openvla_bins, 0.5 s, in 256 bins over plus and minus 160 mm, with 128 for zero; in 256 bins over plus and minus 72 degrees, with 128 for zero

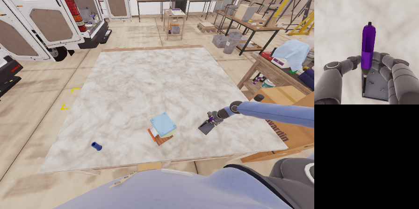R 534 142 1024, 13 29 95, 56 77 -31, 23, tips 0 -23 176, 15 23 177, -15 22 178. Base. Head -4 51. Camera 955, -1 -62 -78

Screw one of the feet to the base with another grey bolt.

130 126 128 128 128 128 15 128 128 128 128 128 128 128 128 128 128 128 128 128 128
